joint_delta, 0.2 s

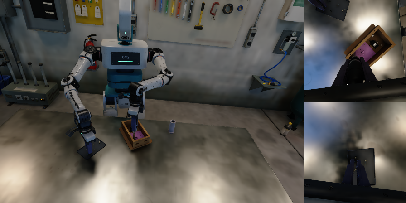R joints 69 23 -69 51 67 -86 -94, 603 -236 30, 0 0 -100, -87 -48 0, 9. L joints 83 3 -74 54 74 -99 -60, 569 28 163, 0 1 -100, -95 32 0, 34. Torso joints 352. Base. Camera 1312 -71 855, -80 20 -56, 19 98 9

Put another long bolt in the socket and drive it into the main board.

R500500500501500500500501 L499506503505501500499490 B500500500
